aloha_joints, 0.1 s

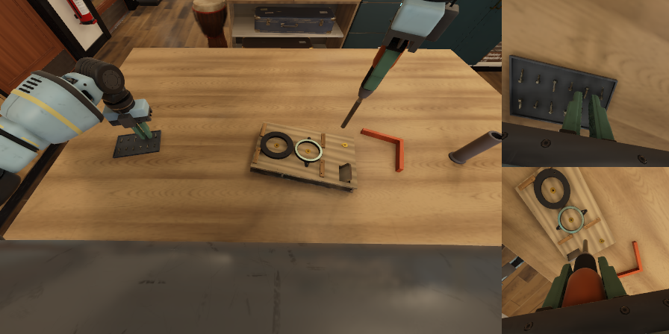R joints 151 42 -107 93 -67 92 -11, 532 -241 281, 1 0 -100, 86 -51 0, 37. L joints 94 44 -63 74 70 -93 -144, 598 366 28, -1 0 -100, 21 -98 0, 11. Torso joints 363. Base. Camera 197 1 488, 51 1 -86, 1 -100 0
[1.644, 0.776, -1.098, 1.285, 1.228, -1.615, -2.516, 0.10, 2.635, 0.728, -1.875, 1.624, -1.175, 1.612, -0.198, 0.34, 0.363, 0.000, 0.000, 0.000]

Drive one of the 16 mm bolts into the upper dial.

[1.635, 0.779, -1.097, 1.287, 1.222, -1.600, -2.518, 0.10, 2.637, 0.728, -1.874, 1.624, -1.174, 1.614, -0.198, 0.00, 0.363, 0.000, 0.000, 0.000]
